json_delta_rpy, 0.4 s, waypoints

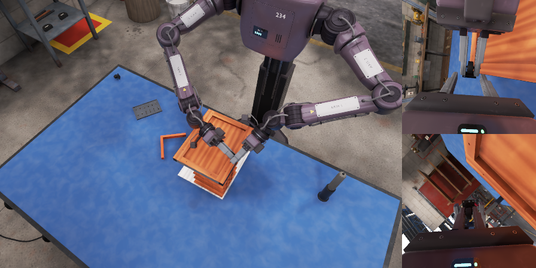R 555 90 251, 21 96 -21, -65 -3 -76, 17. L 561 113 246, 73 -31 -61, -65 -3 -76, 53. Base. Camera 1048 315 1186, -45 -34 -83, -55 83 -4

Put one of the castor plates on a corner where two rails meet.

{"right": {"position": {"x": -3.7, "y": -2.8, "z": 1.3}, "rotation": {"roll": -0.7, "pitch": -1.4, "yaw": 1.5}, "grip": 0.00}, "left": {"position": {"x": -49.8, "y": 21.9, "z": 44.7}, "rotation": {"roll": 0.1, "pitch": -0.1, "yaw": 0.0}}, "base": {"forward": 0.0, "left": 0.1, "turn_left": 0.0}}
